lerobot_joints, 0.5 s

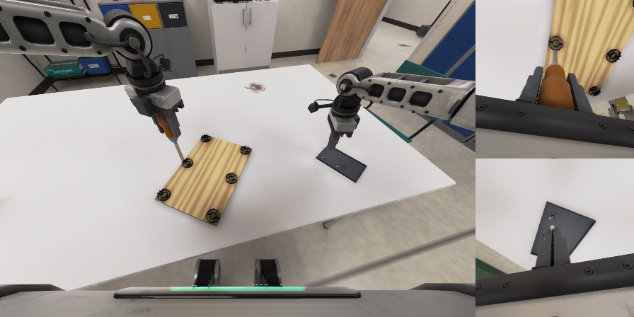R joints 86 46 -101 75 -90 87 -48, 490 -327 64, -16 -12 -98, 96 -23 -13, 2. L joints 116 41 -118 103 -73 76 32, 441 185 179, -1 0 -100, -39 -92 0, 37. Torso joints 365. Base. Head 0 52. Camera 115 0 471, 62 0 -79, 0 -100 0
{"right_j1.pos": 85.8, "right_j2.pos": 45.8, "right_j3.pos": -101.0, "right_j4.pos": 74.8, "right_j5.pos": -90.4, "right_j6.pos": 87.3, "right_j7.pos": -48.0, "right_grip.pos": 1, "left_j1.pos": 115.5, "left_j2.pos": 41.0, "left_j3.pos": -118.0, "left_j4.pos": 103.1, "left_j5.pos": -73.1, "left_j6.pos": 76.3, "left_j7.pos": 32.1, "left_grip.pos": 33, "t1.pos": 365.5, "forward.pos": 0.0, "left.pos": 0.0, "turn_left.pos": 0.0, "pan.pos": -0.1, "tilt.pos": 52.0}

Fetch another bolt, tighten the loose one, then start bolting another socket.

{"right_j1.pos": 78.4, "right_j2.pos": 50.4, "right_j3.pos": -89.2, "right_j4.pos": 85.3, "right_j5.pos": -69.9, "right_j6.pos": 81.0, "right_j7.pos": -61.4, "right_grip.pos": 0, "left_j1.pos": 115.6, "left_j2.pos": 41.0, "left_j3.pos": -118.0, "left_j4.pos": 103.1, "left_j5.pos": -73.0, "left_j6.pos": 76.3, "left_j7.pos": 32.1, "left_grip.pos": 24, "t1.pos": 365.5, "forward.pos": 0.0, "left.pos": 0.0, "turn_left.pos": 0.0, "pan.pos": 0.0, "tilt.pos": 51.9}
